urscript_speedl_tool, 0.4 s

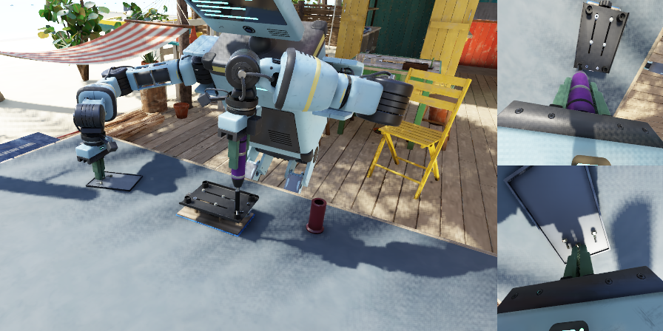R -468 551 931, -5 100 2, -32 0 -95, 3. L -11 346 675, -3 100 2, 48 0 88, 33. Base. Camera 566, 2 47 88, 100 -4 0

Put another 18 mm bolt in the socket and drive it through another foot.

speedl(in_tool([0.000, 0.000, 0.000, 0.00, 0.00, 0.00]), a=5) # right
rq_move(254) # right
speedl(in_tool([0.000, -0.001, 0.013, 0.00, 0.00, 0.00]), a=5) # left
rq_move(254) # left
set_base([0.000, 0.000, 0.000])
